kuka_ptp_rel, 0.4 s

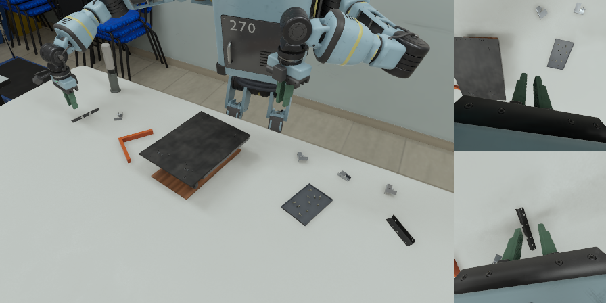R joints 46 76 -53 64 -90 67 6, 360 -667 65, 0 4 -100, -40 -92 -4, 30. L joints 97 40 -72 113 -90 105 -138, 421 168 317, 0 0 -100, 50 87 0, 14. Torso joints 491. Base. Camera 1220 262 826, -71 -22 -67, -32 95 3

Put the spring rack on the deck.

R: PTP_REL {A1 4.68, A2 -1.33, A3 -3.95, A4 0.03, A5 -1.47, A6 0.39, A7 0.33}
L: PTP_REL {A1 -0.23, A2 -0.01, A3 -0.15, A4 -0.10, A5 -0.11, A6 -0.14, A7 -0.11}
SET_torso({t1 1.0})
